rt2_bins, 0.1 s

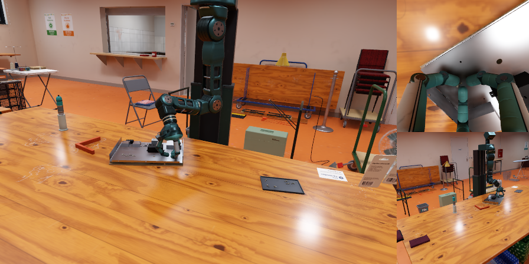R 299 -114 13, 0 0 -100, -72 -69 0, 15, tips 0 -16 136, 14 8 136, -13 8 136. Base. Camera 1263 180 494, -93 -17 -34, -19 98 5

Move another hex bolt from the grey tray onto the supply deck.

0 128 128 130 128 128 128 229 128 128 128 128 128 128 128 128 128 128 128 128
